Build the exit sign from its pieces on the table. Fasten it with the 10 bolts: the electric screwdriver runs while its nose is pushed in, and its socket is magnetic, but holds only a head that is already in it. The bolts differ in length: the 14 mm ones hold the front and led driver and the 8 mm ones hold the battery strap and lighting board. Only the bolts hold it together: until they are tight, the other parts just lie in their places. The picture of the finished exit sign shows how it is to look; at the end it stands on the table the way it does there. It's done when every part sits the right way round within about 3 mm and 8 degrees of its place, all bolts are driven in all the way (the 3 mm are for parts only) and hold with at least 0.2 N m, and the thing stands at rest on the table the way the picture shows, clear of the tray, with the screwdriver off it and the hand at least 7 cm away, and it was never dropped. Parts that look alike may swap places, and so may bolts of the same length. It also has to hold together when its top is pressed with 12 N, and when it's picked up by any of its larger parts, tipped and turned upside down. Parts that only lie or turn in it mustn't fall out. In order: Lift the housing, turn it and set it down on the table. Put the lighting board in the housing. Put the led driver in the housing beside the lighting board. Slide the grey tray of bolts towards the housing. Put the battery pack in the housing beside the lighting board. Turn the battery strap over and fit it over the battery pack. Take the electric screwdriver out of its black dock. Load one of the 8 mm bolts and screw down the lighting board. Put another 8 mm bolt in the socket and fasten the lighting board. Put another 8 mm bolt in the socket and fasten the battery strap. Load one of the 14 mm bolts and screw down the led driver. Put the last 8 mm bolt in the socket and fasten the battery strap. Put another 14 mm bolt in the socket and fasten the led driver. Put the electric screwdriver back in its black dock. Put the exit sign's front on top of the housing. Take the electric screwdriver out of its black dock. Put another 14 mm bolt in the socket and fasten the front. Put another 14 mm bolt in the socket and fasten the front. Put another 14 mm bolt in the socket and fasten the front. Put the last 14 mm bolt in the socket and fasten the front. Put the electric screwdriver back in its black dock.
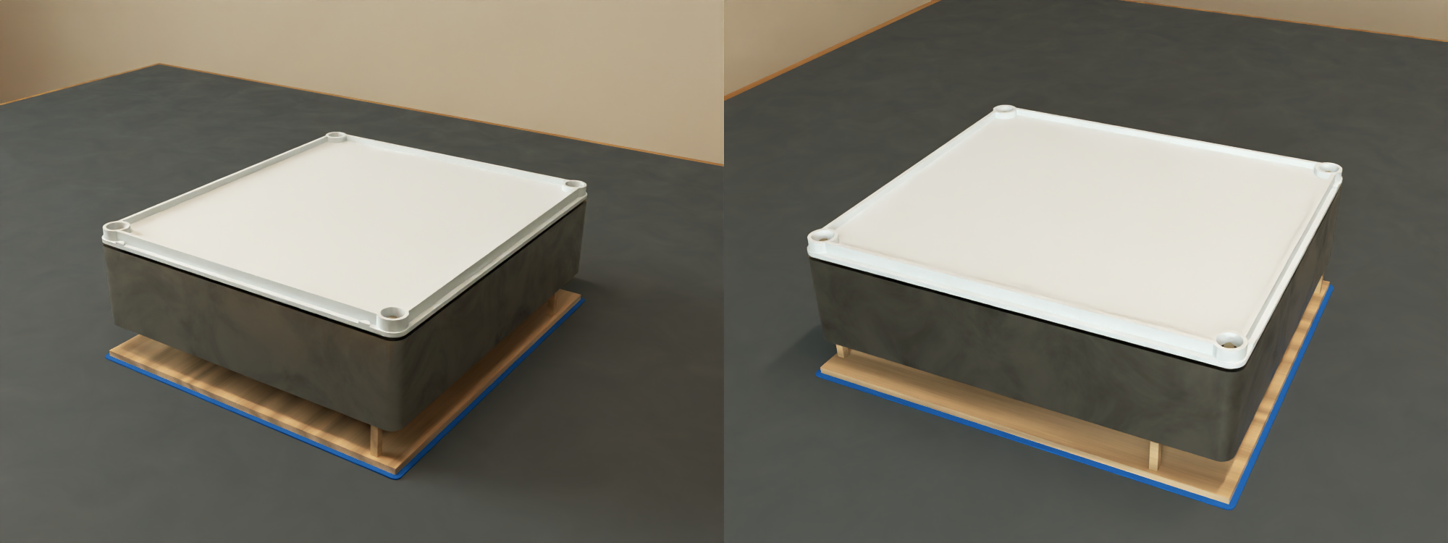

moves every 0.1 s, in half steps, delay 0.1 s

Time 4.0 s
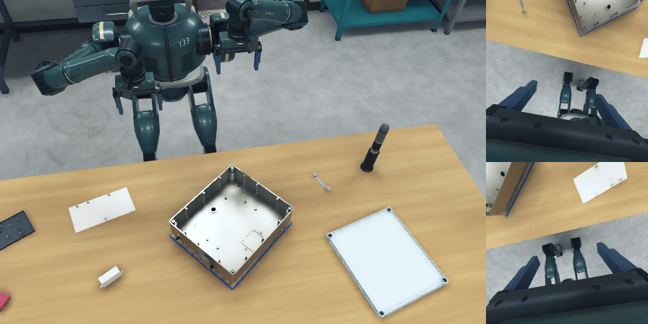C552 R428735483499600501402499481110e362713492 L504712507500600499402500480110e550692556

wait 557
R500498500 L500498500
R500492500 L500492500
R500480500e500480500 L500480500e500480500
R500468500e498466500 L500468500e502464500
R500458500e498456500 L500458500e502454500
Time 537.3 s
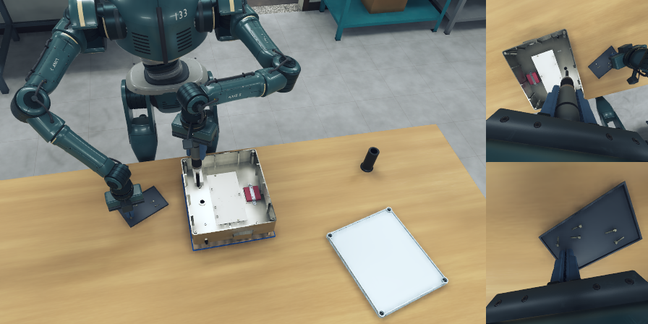C552 R417804429500600499594500534002e365700451 L475730435500600498405500532030e535690479

R510452499495488486500
R520452500490478473500
R534458497484466456500
R544468500481456444500 L498498500
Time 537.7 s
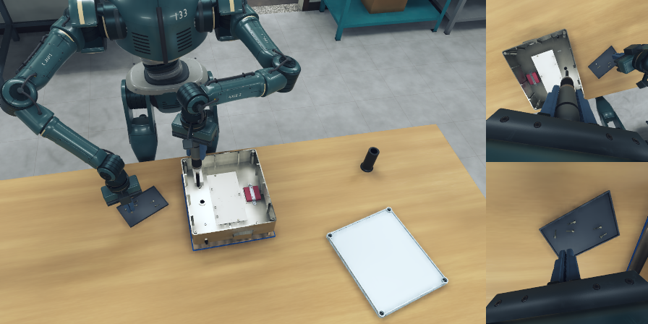C552 R420794429515599495589489544002e358695453 L475730435500600498405500532030e535690479

R546474500475454441500 L486498497500504500500
R546474500471458445500 L474498496500506500500e481492490
R542474500471464449500 L465498493500508500500
R534478499470470455500e458556542 L457500488500510500500
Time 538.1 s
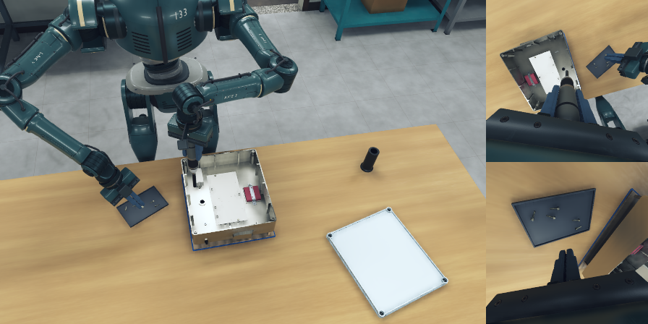C552 R430788429555583489561469573002e345698459 L471730434500600499406500534030e533690478

R530480501470472459500e456584558 L453502486500512500500
R528476501468474459500 L447498485498512500500
R528474499466478459500 L445494485498514500500
R530476501464480460500 L441498486500514500500
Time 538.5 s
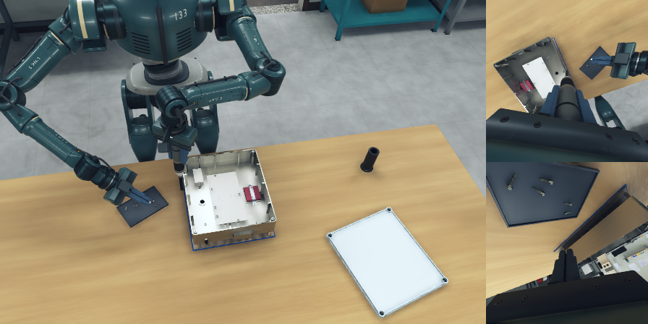C552 R436783429579560486536473589002e338712470 L461731431500600498409500542030e524689474

R532474501460480458500 L435498482500516500500e437488484
R530472501456482456500e527604575 L428500479500518500500
R522476500463488462500 L441506484500514500500
R514480501472492473500 L463516490498508502500
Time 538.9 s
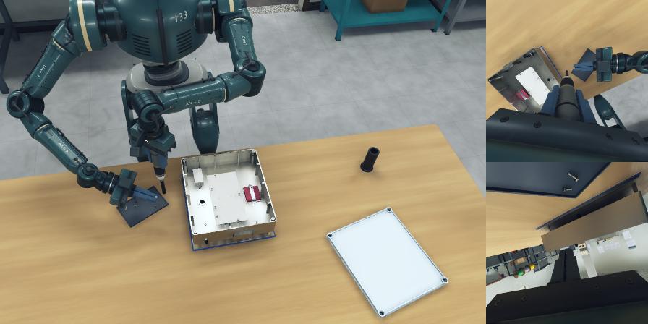C552 R442778429595529485518492598002e339733484 L447730427500600499415500553030e510687470

R510492501485496485500 L486520497
L496506498500502500500
R502500500498500500500
L500498502
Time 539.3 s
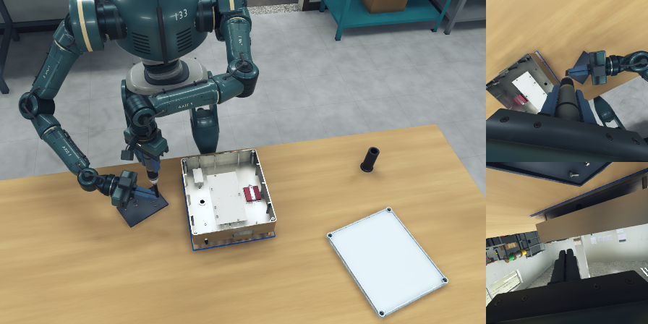C552 R444776429597519485515499599002e344740490 L444734426499600499417500555030e506687470

hold
hold
hold
L500498500
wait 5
L500498504
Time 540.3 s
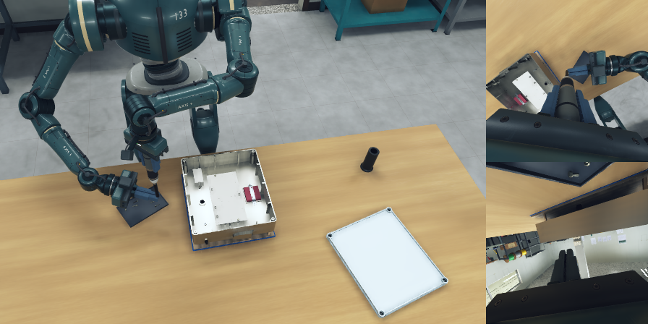C552 R444776429597519485515500599002e344740490 L444734426500600499417500555030e506687470

L499498510
L499500510
L499502508
R500498500
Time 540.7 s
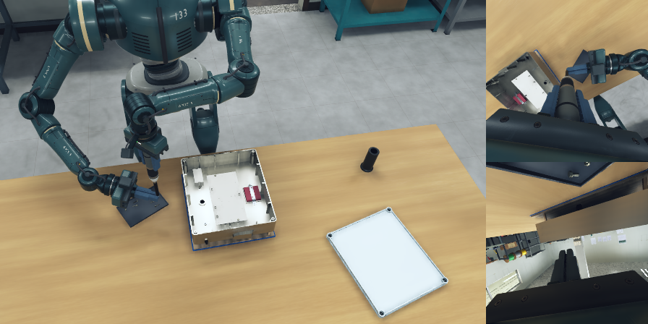C552 R444776429597519485515500599002e344740490 L443734428500600499417500555030e506688470

hold
L500498502
hold
hold
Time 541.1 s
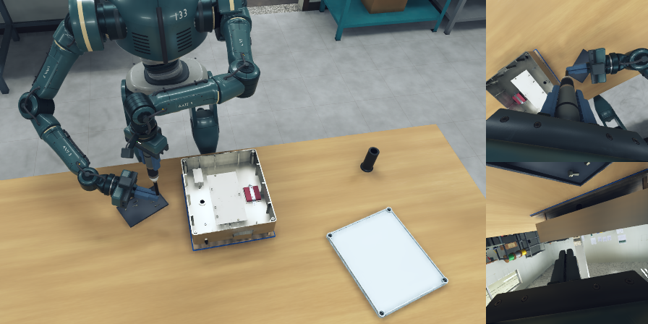C552 R444776429597519485515500599002e343740490 L443734428500600499417500555030e507688470

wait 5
L498502500
L498506500500492500500
L500504500500458500500
L500500500500424500500
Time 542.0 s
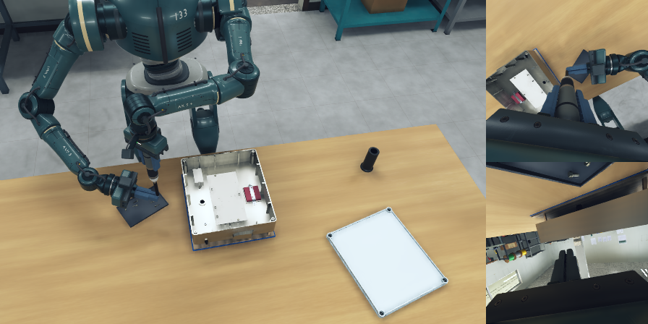C552 R444776429597519485515500599002e343740490 L443735428500600499416500554030e506688470

L500500500498408500500
L500500500498404500500
L500500500500404500500
L500500500500404502500
